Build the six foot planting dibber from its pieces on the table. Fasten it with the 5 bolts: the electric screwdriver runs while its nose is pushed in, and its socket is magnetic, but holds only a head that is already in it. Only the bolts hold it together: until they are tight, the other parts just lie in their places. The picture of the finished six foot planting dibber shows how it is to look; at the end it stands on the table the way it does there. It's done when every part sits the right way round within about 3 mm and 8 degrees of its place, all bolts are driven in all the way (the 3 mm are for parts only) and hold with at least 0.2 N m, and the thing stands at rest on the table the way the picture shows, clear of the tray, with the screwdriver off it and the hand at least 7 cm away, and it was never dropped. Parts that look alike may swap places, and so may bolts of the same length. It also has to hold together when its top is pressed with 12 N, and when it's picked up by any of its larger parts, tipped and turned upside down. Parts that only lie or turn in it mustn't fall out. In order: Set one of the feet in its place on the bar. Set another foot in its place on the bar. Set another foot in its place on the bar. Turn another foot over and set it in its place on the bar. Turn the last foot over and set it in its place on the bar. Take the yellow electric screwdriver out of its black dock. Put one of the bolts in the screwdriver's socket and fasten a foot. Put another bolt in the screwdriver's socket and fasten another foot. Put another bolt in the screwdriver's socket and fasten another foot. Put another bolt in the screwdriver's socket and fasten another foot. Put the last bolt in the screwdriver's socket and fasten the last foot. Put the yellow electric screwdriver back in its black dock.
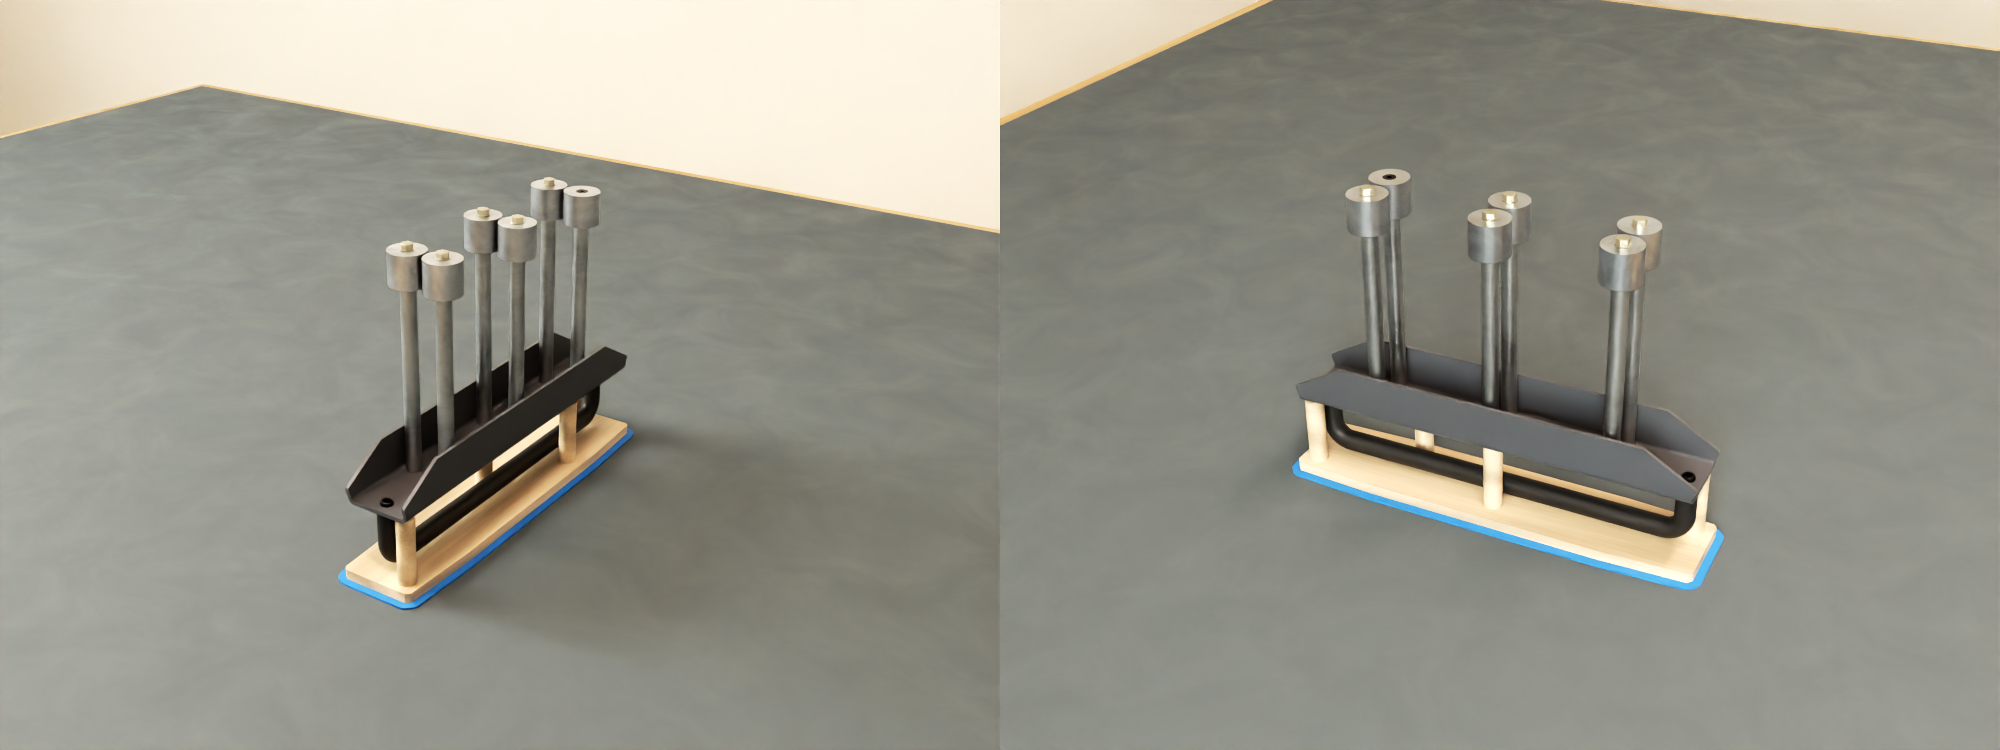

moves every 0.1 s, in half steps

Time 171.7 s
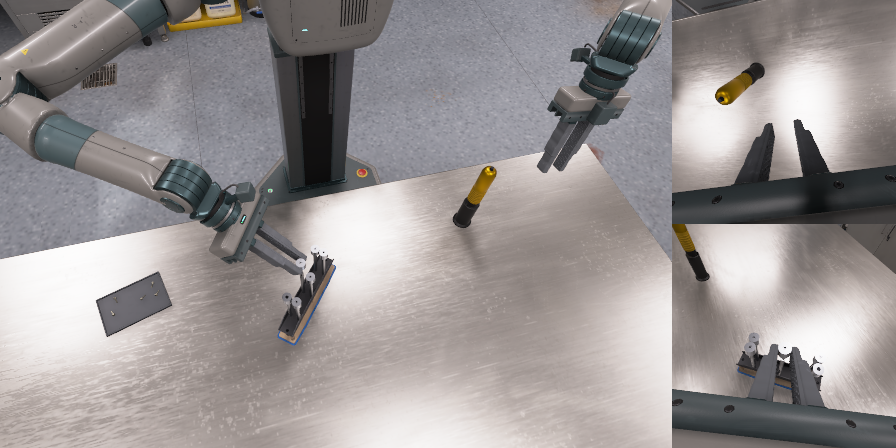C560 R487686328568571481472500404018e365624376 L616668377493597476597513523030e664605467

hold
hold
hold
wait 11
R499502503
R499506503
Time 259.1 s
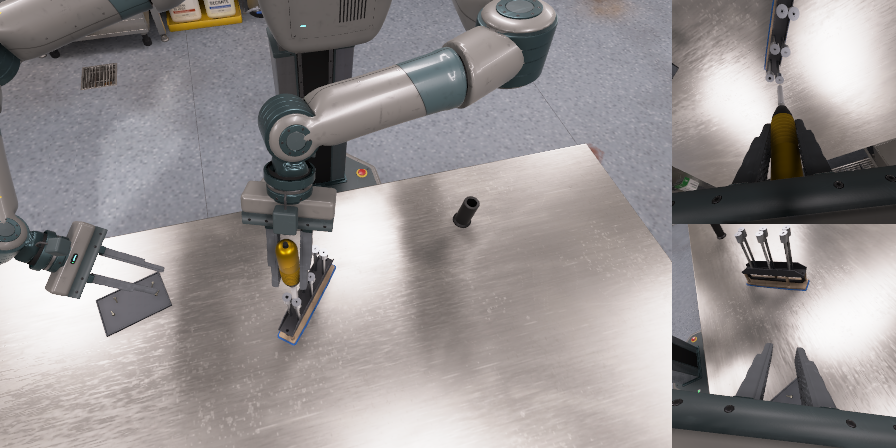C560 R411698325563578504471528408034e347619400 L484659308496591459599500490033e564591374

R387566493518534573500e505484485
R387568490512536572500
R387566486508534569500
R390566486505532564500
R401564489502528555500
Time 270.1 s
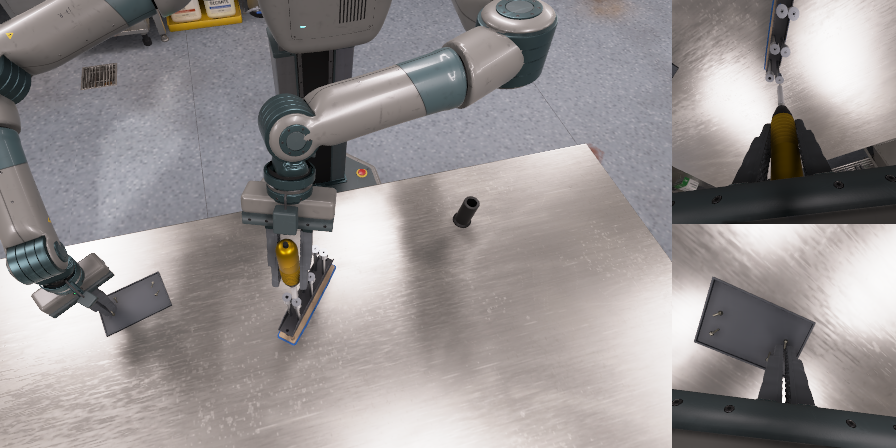C560 R376730320500600500430500429005e352624393 L484659308496591459599500490033e564591374

R508496498
hold
R503496501498500501495
hold
hold
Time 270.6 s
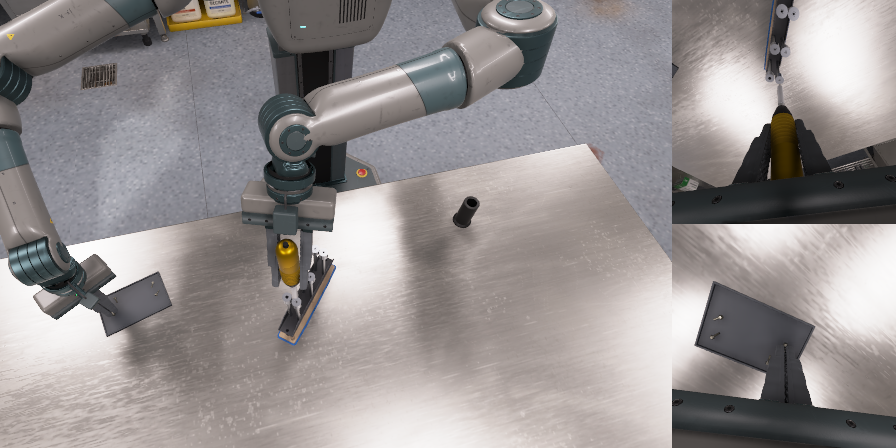C560 R377730319500600500430500429001e352624392 L484659308496591459599500490033e564591374

hold
hold
hold
hold
hold
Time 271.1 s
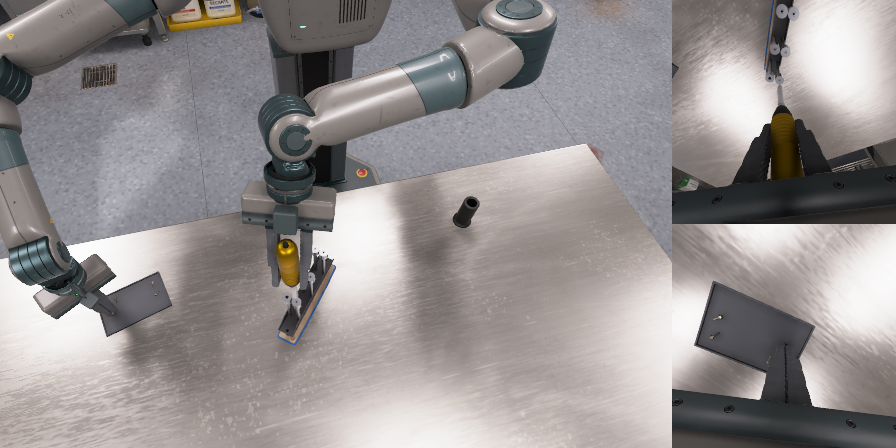C560 R377730319500600500430500429001e352624392 L484659308496591459599500490033e564591374

hold
hold
hold
hold
hold
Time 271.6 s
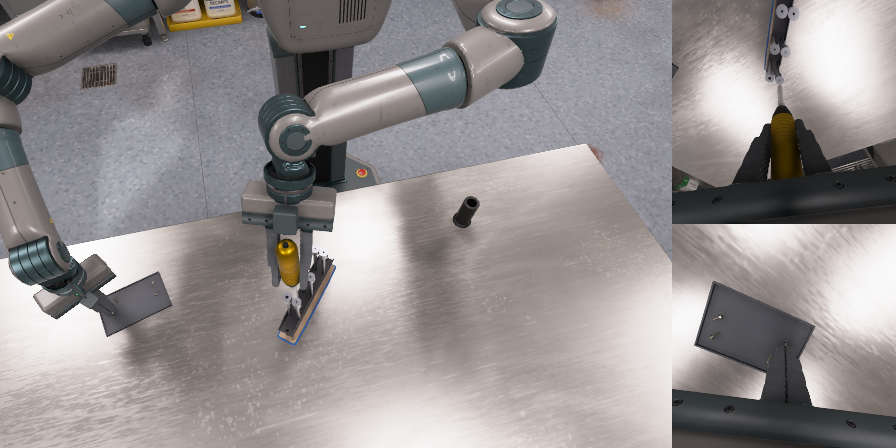C560 R377730319500600500430500429001e352624392 L484659308496591459599500490033e564591374

hold
hold
hold
hold
hold
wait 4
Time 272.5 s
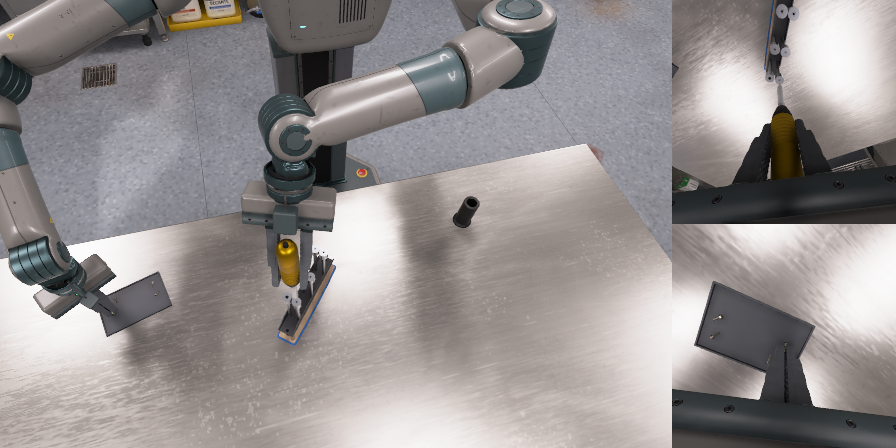C560 R377730319500600500430500429002e352624392 L484659308496591459599500490033e564591374

hold
hold
hold
hold
hold
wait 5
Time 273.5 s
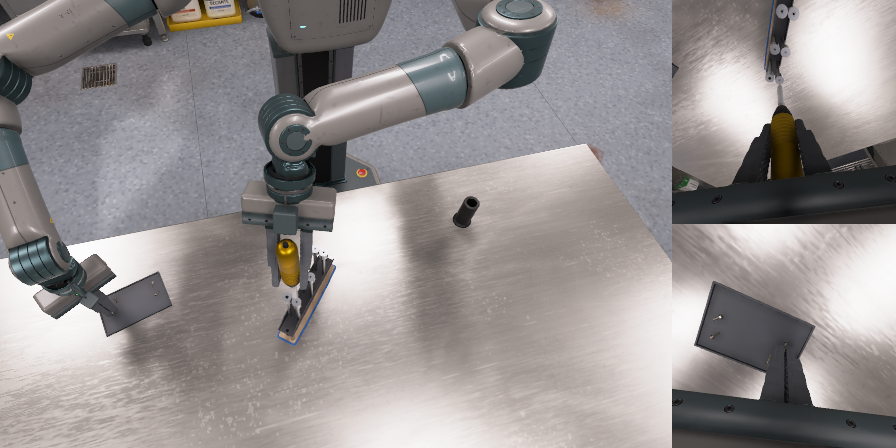C560 R377730319500600500430500429002e352624392 L484659308496591459599500490033e564591374

hold
hold
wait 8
L502496503
L502500503
L502506503
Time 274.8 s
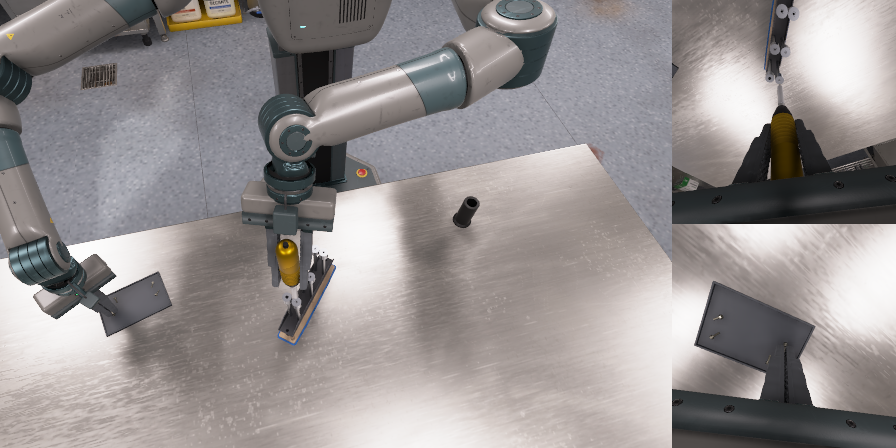C560 R377730319500600500430500429002e352624392 L484659308496591459599500490033e564591374

L502510503
L502512503
L501510502
L501510502
L501508502
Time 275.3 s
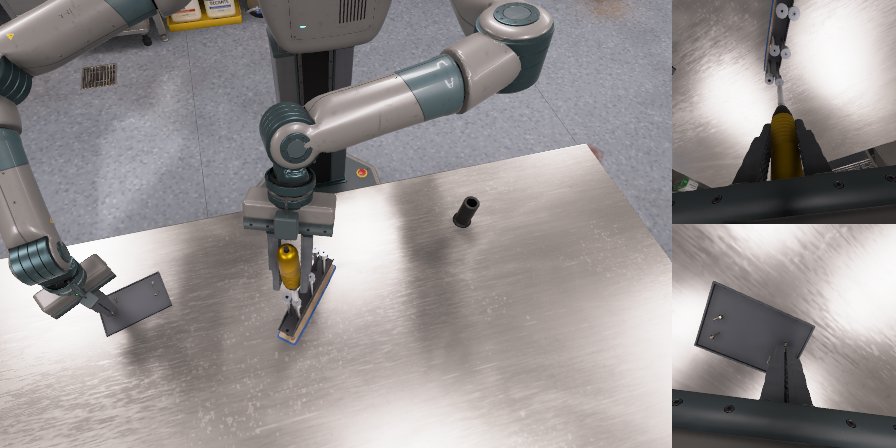C560 R377730319500600500430500429002e352624392 L484662308496591459600500490033e564593373

L502506503
L502502503
L502500503
L502500503
L502502503
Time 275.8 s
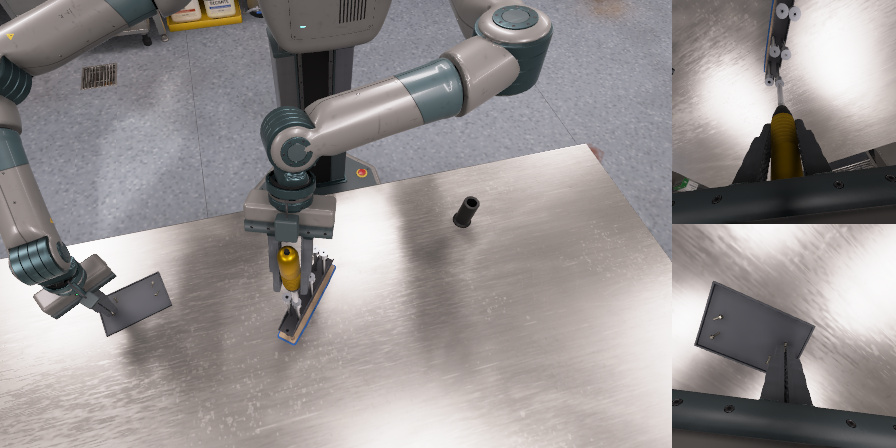C560 R377730319500600500430500429002e352624392 L484664308496591459600500490033e564594373

L502502503
L504502502
L502500503
L502500503
hold
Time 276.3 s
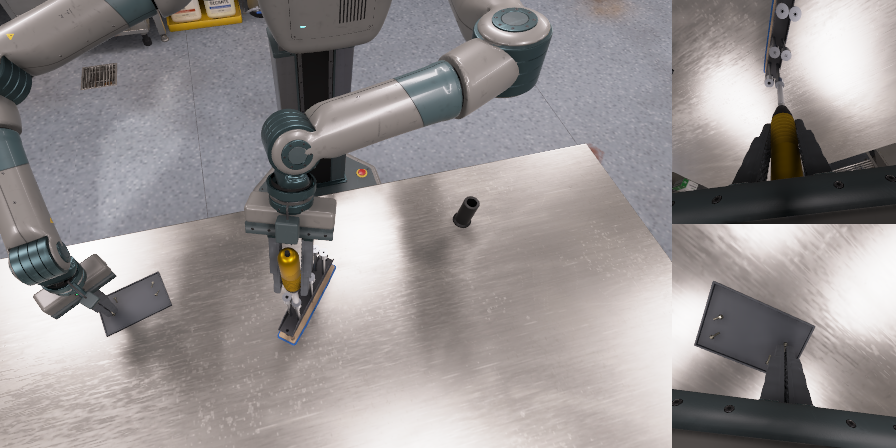C560 R377730319500600500430500429002e352624392 L485665308496591459600500490033e564594373

L500498504
L500498504
L501500506
L501500506
L500500504
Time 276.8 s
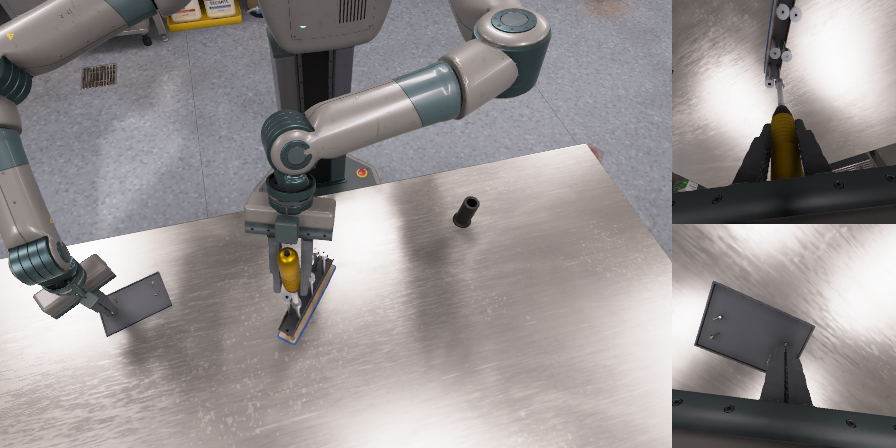C560 R377730319500600500430500429002e352624392 L484665308496591459599500490033e564595373

L502496503
hold
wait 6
L504496502
L504498502
L505498504
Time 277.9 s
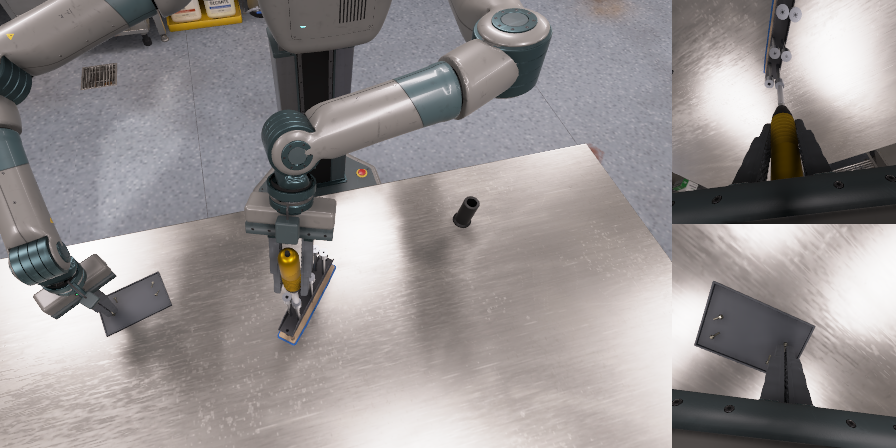C560 R377730319500600500430500429002e352624392 L485665308496591459599500490033e564595373

hold
L501498506
hold
L500500507
hold
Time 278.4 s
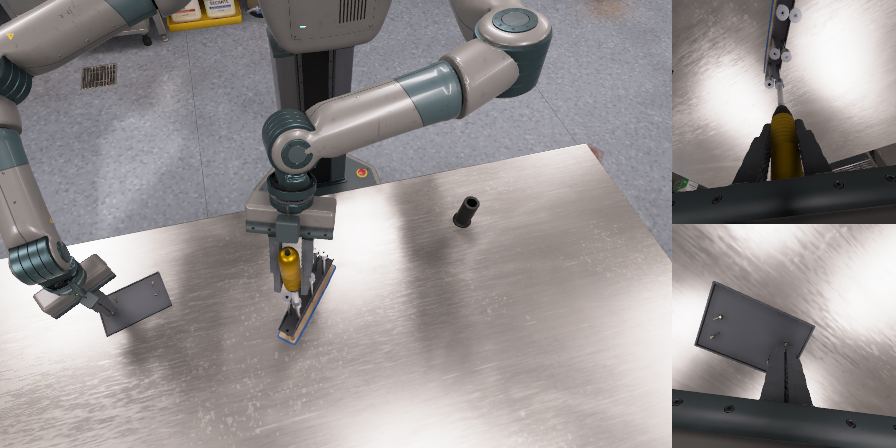C560 R377730319500600500430500429002e352624392 L485665308496591458600500490033e564595373

L499498505
L498498504
L498498501
hold
L500498500
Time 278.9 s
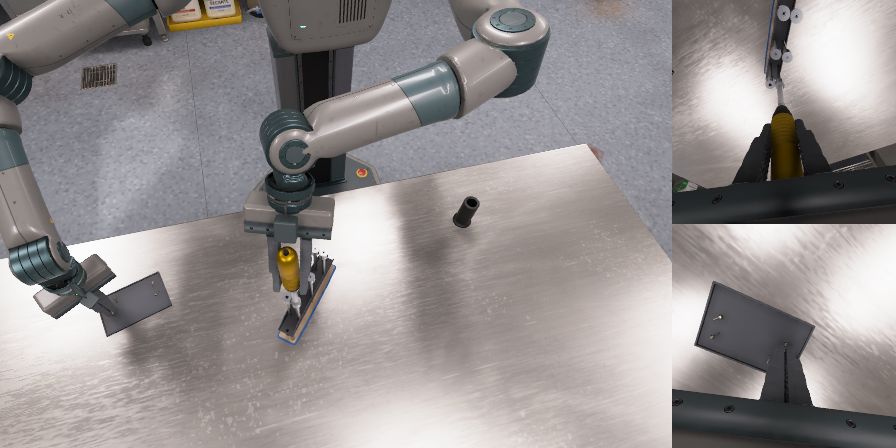C560 R377730319500600500430500429002e352624392 L484665308497591459600499490033e563594373

L502498499
hold
L504496500
hold
L505498501
